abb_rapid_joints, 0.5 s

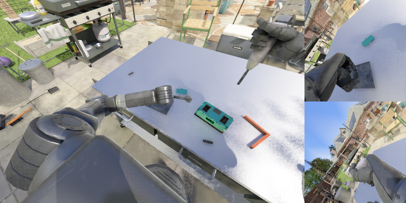R joints 63 15 -27 79 105 -54 44, 564 27 436, -38 92 8, 92 38 3, 0, tips 37 63 103, 20 35 73, 5 33 73, -9 28 69, -21 27 69. L joints 36 41 -48 122 13 -103 72, 443 233 58, 0 9 -100, -90 -43 -4, 0, tips 18 -39 106, 19 -52 108, 7 -43 72, -10 -41 64, -21 -39 57. Torso joints 266. Base. Head 36 50. Camera 86 46 588, 48 38 -79, 58 -81 -4
T_ROB_R: MoveAbsJ [62.9,15.2,-27.1,78.5,104.6,-53.6,43.8], vmax, fine, tool0;
T_ROB_R: g_MoveTo 0.0;
T_ROB_R: Set_thumb [36.5,63.5,102.9];
T_ROB_R: Set_index [19.6,34.8,72.9];
T_ROB_R: Set_middle [5.4,33.1,72.8];
T_ROB_R: Set_ring [-8.6,28.1,69.5];
T_ROB_R: Set_little [-21.0,27.3,68.8];
T_ROB_L: MoveAbsJ [35.5,41.1,-47.5,121.8,12.7,-102.8,72.3], vmax, fine, tool0;
T_ROB_L: g_MoveTo 0.0;
T_ROB_L: Set_thumb [17.7,-38.9,106.5];
T_ROB_L: Set_index [19.0,-52.2,107.8];
T_ROB_L: Set_middle [6.6,-43.0,72.0];
T_ROB_L: Set_ring [-10.0,-40.9,63.8];
T_ROB_L: Set_little [-21.3,-39.1,57.4];
Set_torso [266.4];
Set_base [0.0,0.0,0.0];
Set_head [35.6,49.7];

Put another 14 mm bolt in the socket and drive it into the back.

T_ROB_R: MoveAbsJ [63.8,13.8,-28.3,77.9,103.3,-52.6,44.4], vmax, fine, tool0;
T_ROB_R: Set_thumb [34.2,74.1,96.7];
T_ROB_R: Set_index [20.8,43.9,51.0];
T_ROB_R: Set_middle [5.5,42.1,54.8];
T_ROB_R: Set_ring [-9.6,40.1,50.5];
T_ROB_R: Set_little [-22.1,40.2,45.8];
T_ROB_L: MoveAbsJ [49.5,32.8,-64.6,116.8,2.6,-109.2,54.0], vmax, fine, tool0;
T_ROB_L: Set_thumb [17.7,-39.7,105.9];
T_ROB_L: Set_index [19.1,-50.5,106.6];
T_ROB_L: Set_middle [6.5,-43.2,71.9];
T_ROB_L: Set_ring [-10.1,-41.0,64.0];
T_ROB_L: Set_little [-21.0,-39.1,57.4];
Set_base [0.1,-0.1,0.0];
